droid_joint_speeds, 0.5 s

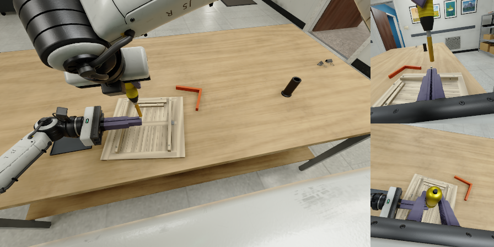R joints 117 1 -102 102 -105 81 -76, 484 64 266, 63 0 -78, -1 -100 -1, 32. L joints 35 41 -49 75 -42 65 -97, 484 81 106, 3 -99 -16, -100 -3 1, 2. Torso joints 343. Base. Head -12 55. Camera 141 -15 541, 56 -12 -82, -21 -98 0

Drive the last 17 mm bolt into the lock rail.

[0.00, 0.00, 0.00, 0.00, 0.00, 0.00, 0.00, 1.00, 0.00, -0.02, 0.00, -0.02, 0.01, 0.04, -0.04, 1.00, 0.000, 0.000, 0.000, 0.000, 0.00, 0.00]
